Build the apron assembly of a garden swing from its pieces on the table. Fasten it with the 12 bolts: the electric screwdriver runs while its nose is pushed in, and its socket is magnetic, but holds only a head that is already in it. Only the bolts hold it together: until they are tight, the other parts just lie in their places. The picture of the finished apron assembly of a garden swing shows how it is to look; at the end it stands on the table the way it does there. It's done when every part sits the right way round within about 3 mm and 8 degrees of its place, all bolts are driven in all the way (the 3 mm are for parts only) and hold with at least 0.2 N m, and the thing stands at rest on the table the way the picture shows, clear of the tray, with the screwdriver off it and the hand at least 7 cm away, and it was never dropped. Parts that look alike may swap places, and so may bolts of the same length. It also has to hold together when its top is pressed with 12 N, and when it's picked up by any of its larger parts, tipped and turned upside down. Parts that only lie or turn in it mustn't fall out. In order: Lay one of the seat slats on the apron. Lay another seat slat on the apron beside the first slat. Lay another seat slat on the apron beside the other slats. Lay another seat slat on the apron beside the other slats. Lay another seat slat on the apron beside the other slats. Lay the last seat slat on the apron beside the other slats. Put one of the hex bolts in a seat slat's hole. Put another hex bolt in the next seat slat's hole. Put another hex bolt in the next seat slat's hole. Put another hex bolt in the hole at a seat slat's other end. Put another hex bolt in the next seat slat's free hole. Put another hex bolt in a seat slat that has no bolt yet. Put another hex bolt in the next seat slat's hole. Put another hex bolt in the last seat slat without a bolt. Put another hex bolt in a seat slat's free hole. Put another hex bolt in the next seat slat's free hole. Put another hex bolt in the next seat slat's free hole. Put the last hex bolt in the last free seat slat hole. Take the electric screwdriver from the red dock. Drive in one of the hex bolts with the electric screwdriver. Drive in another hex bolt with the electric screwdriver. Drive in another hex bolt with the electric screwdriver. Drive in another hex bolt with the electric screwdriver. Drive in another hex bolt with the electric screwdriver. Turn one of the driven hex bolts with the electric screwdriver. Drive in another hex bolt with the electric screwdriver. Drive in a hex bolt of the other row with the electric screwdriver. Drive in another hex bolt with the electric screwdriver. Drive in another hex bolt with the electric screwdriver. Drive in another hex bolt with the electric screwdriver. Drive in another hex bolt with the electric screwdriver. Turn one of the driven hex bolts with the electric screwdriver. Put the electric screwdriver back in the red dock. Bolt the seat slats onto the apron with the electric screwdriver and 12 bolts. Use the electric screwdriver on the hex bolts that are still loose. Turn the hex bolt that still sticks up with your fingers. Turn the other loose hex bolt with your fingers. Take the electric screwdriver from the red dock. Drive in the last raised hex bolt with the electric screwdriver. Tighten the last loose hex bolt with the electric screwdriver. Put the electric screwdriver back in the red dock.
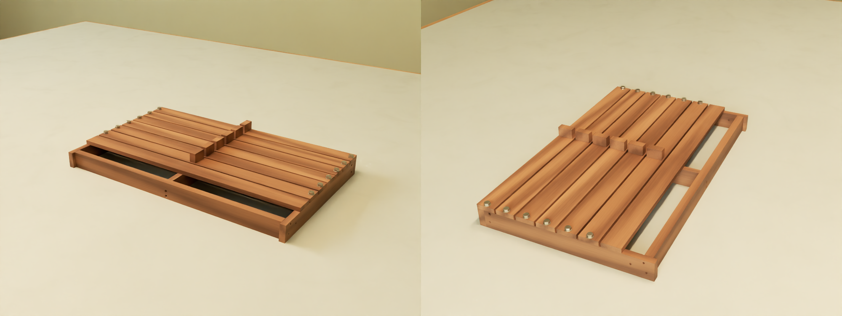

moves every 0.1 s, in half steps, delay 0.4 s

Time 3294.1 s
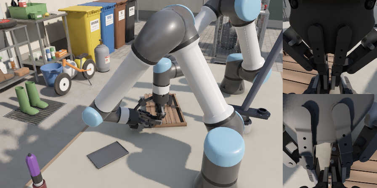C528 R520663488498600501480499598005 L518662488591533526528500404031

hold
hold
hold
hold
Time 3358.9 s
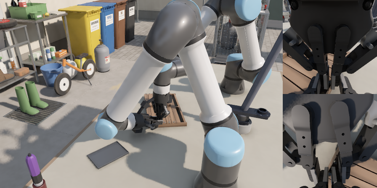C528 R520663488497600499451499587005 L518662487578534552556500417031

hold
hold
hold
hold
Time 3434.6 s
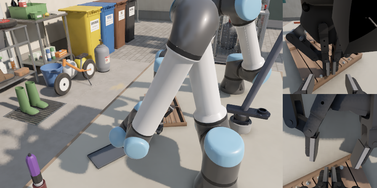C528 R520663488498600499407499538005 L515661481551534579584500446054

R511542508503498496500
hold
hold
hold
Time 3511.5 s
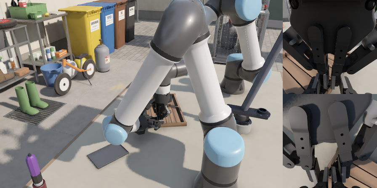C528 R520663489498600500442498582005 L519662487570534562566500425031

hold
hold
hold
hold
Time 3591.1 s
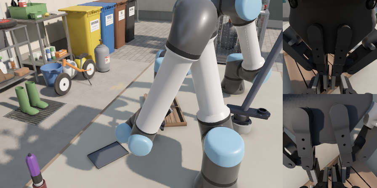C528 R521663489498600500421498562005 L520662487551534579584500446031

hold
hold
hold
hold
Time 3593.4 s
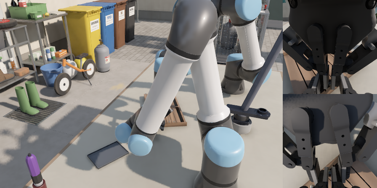C528 R521663489498600500421499562005 L520662487551534579584500446031

hold
hold
hold
hold
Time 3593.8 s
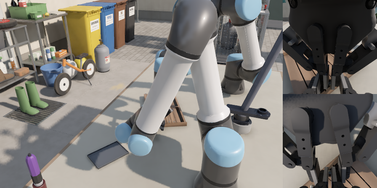C528 R521663489498600500421499562005 L520662487551534579584500446031

hold
hold
hold
hold
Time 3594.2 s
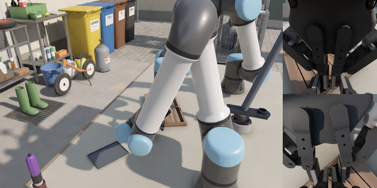C528 R521663489498600500421499562005 L520662487551534579584500446031

hold
hold
hold
hold
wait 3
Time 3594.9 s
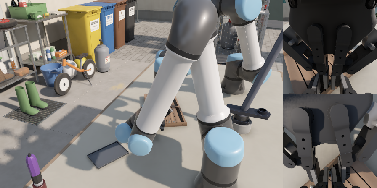C528 R521663489498600500421499562005 L520662487551534579584500446031

hold
hold
hold
hold
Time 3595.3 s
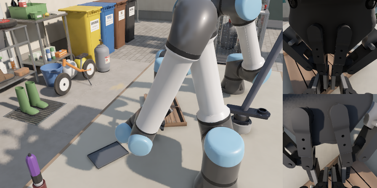C528 R521663489498600500421499562005 L520662487551534579584500446031

hold
hold
hold
hold
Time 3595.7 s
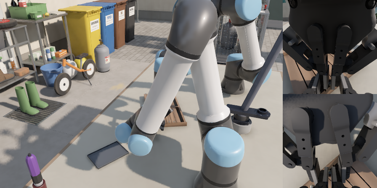C528 R521663489498600500421499562005 L520662487551534579584500446031

hold
hold
hold
hold
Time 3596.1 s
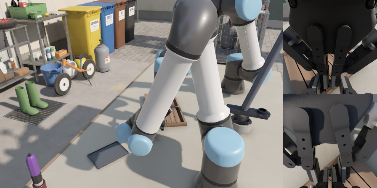C528 R521663489498600500421499562005 L520662487551534579584500446031

hold
hold
hold
hold
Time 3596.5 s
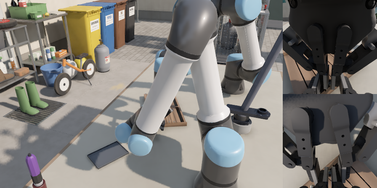C528 R521663489498600500421499562005 L520662487551534579584500446031

hold
hold
hold
hold
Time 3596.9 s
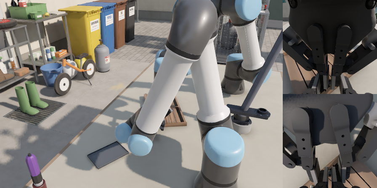C528 R521663489498600500421499562005 L520662487551534579584500446031

hold
hold
hold
hold
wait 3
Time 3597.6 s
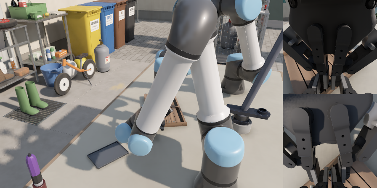C528 R521663489498600500421499562005 L520662487551534579584500446031

hold
hold
hold
hold
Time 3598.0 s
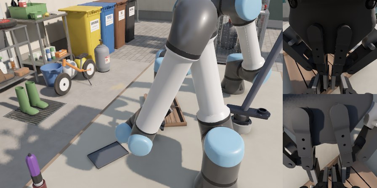C528 R521663489498600500421499562005 L520662487551534579584500446031

hold
hold
hold
hold
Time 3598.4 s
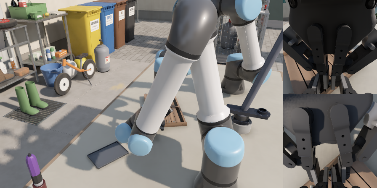C528 R521663489498600500421499562005 L520662487551534579584500446031

hold
hold
hold
hold
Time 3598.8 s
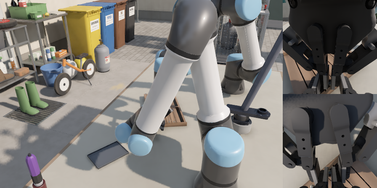C528 R521663489498600500421499562005 L520662487551534579584500446031

hold
hold
hold
hold
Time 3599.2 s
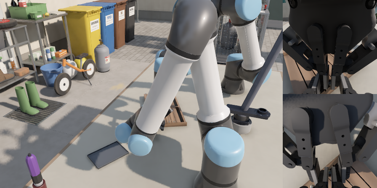C528 R521663489498600500421499562005 L520662487551534579584500446031

hold
hold
hold
hold
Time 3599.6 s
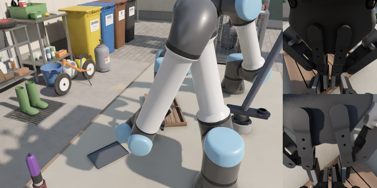C528 R521663489498600500421499562005 L520662487551534579584500446031

hold
hold
hold
hold
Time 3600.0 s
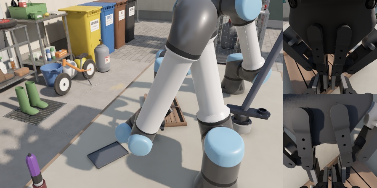C528 R521663489498600500421499562005 L520662487551534579584500446031

hold
hold
hold
hold
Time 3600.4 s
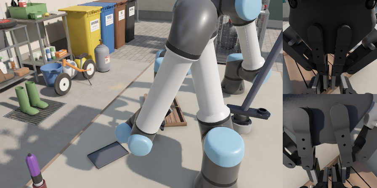C528 R521663489498600500421499562005 L520662487551534579584500446031

hold
hold
hold
hold
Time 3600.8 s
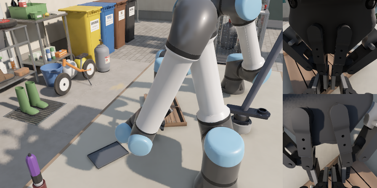C528 R521663489498600500421499562005 L520662487551534579584500446031

hold
hold
hold
hold
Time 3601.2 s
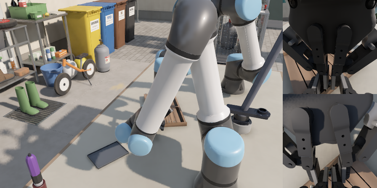C528 R521663489498600500421499562005 L520662487551534579584500446031

hold
hold
hold
hold
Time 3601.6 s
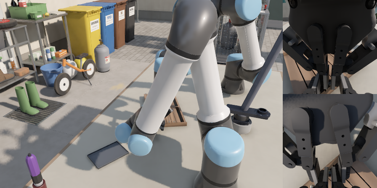C528 R521663489498600500421499562005 L520662487551534579584500446031

hold
hold
hold
hold
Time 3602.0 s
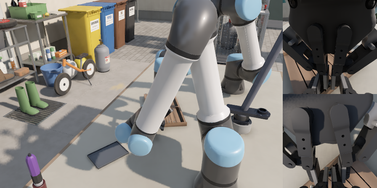C528 R521663489498600500421499562005 L520662487551534579584500446031

hold
hold
hold
hold
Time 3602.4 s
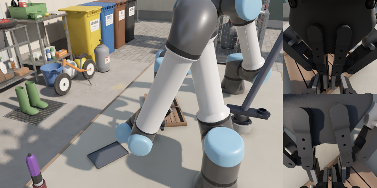C528 R521663489498600500421499562005 L520662487551534579584500446031

hold
hold
hold
hold
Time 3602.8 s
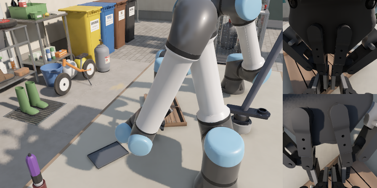C528 R521663489498600500421499562005 L520662487551534579584500446031

hold
hold
hold
hold
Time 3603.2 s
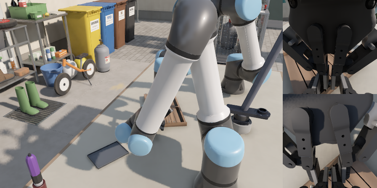C528 R521663489498600500421499562005 L520662487551534579584500446031

hold
hold
hold
hold
